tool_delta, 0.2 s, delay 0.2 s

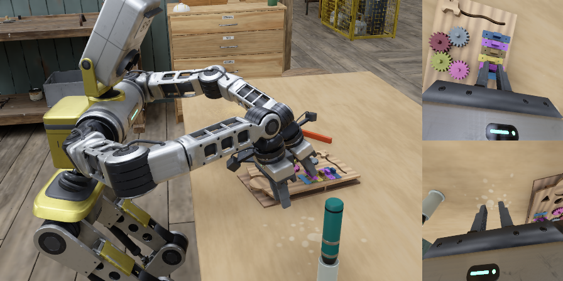R 141 569 855, 24 97 8, -35 0 94, 26. L 258 629 1088, 47 87 17, 34 0 -94, 17. Base. Camera 691, -2 43 90, 100 4 0

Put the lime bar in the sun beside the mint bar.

R500500500500500500500 L498498503500500500495 B500500500
